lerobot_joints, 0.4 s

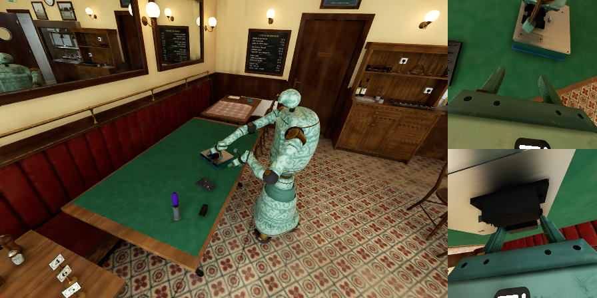R joints 77 -15 -116 21 -150 77 81, 670 -93 65, 53 -46 -71, 66 75 0, 71. L joints 50 50 -75 121 43 -55 -128, 463 109 109, 53 -47 -71, -66 -75 0, 70. Torso joints 330. Base. Camera 435 1353 996, 7 -85 -52, -99 -11 4
{"right_j1.pos": 76.6, "right_j2.pos": -14.9, "right_j3.pos": -116.0, "right_j4.pos": 21.4, "right_j5.pos": -149.6, "right_j6.pos": 76.5, "right_j7.pos": 80.8, "right_grip.pos": 64, "left_j1.pos": 50.2, "left_j2.pos": 49.9, "left_j3.pos": -74.6, "left_j4.pos": 120.9, "left_j5.pos": 43.0, "left_j6.pos": -55.4, "left_j7.pos": -127.9, "left_grip.pos": 63, "t1.pos": 330.4, "forward.pos": 0.0, "left.pos": 0.0, "turn_left.pos": 0.0}

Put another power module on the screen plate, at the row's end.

{"right_j1.pos": 82.6, "right_j2.pos": -9.7, "right_j3.pos": -116.9, "right_j4.pos": 34.6, "right_j5.pos": -150.1, "right_j6.pos": 82.4, "right_j7.pos": 82.8, "right_grip.pos": 64, "left_j1.pos": 50.2, "left_j2.pos": 49.9, "left_j3.pos": -74.6, "left_j4.pos": 120.9, "left_j5.pos": 43.0, "left_j6.pos": -55.4, "left_j7.pos": -127.8, "left_grip.pos": 63, "t1.pos": 330.5, "forward.pos": 0.0, "left.pos": 0.0, "turn_left.pos": 0.0}
